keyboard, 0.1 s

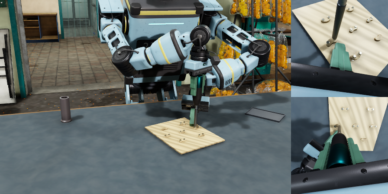R 195 348 1084, -1 100 0, -72 0 -70, 35. L 188 491 1114, -22 58 -79, -96 0 27, 0. Base. Camera 513, 0 32 95, 100 0 0

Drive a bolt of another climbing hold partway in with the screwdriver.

R> x10
